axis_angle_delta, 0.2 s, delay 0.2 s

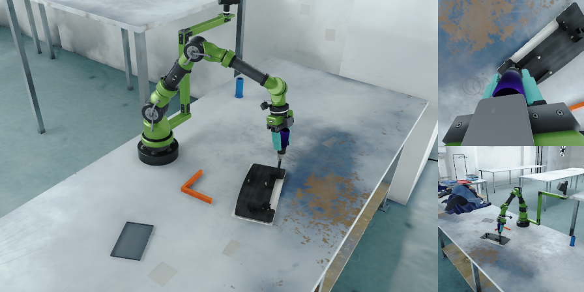R 482 155 167, 24 -5 -97, -20 -98 0, 41. Camera 996 -1009 1005, -47 68 -56, 81 58 3

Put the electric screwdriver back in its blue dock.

position: 0.0 0.0 1.7; rotation: -0.99 0.08 -0.07 0.1; gripper: 3.2
